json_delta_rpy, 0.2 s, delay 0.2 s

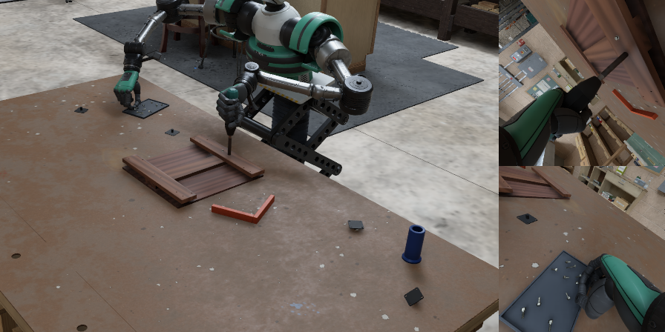R 547 -215 758, -10 20 -97, 90 43 0, 0, tips 18 40 105, 20 53 107, 7 45 64, -10 43 57, -21 41 52. L 561 357 929, 40 91 -13, -87 42 25, 0, tips 37 -65 102, 19 -35 73, 5 -33 72, -9 -28 69, -21 -27 68. Base. Camera 1719 1680 1714, -60 -65 -47, -75 65 5

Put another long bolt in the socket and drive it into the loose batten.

{"left": {"index": {"index_x": 1.2, "index_y": 0.0, "index_z": 0.0}}}
